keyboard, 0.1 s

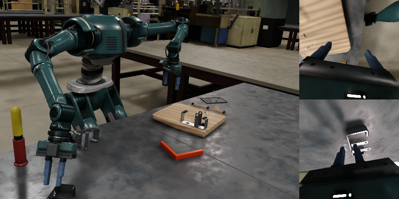R -264 536 740, -5 88 -46, 99 0 -10, 27. L 143 440 1538, 0 100 0, -50 0 87, 104. Base. Camera 1353, 2 33 94, 100 -5 0

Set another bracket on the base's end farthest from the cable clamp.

R> a1 f9 s4 x7
